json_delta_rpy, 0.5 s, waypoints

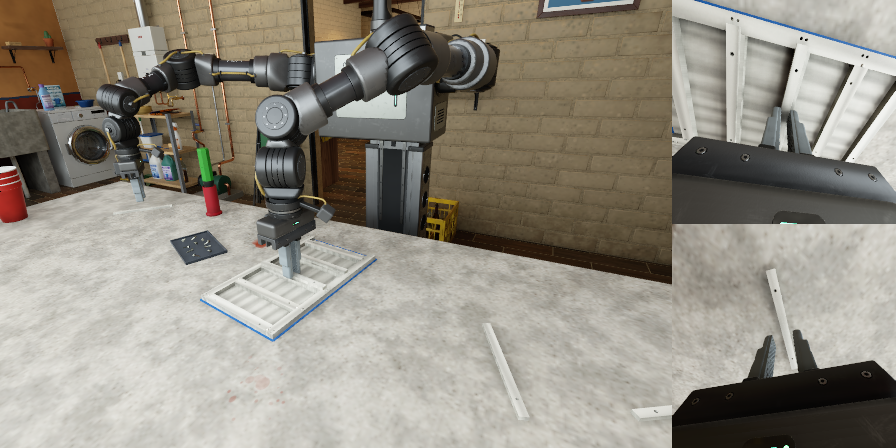R 477 -627 47, -1 0 -100, 67 75 -1, 26. L 606 44 26, 0 0 -100, 99 -13 0, 11. Base. Camera 1094 434 388, -79 -46 -40, -49 87 -3

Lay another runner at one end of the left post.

{"right": {"position": {"x": 0.7, "y": 0.8, "z": -31.7}, "rotation": {"roll": 0.0, "pitch": -0.3, "yaw": 0.0}}, "left": {"position": {"x": 0.6, "y": -0.2, "z": -2.0}, "rotation": {"roll": 0.0, "pitch": 0.1, "yaw": -0.1}, "grip": 0.00}}
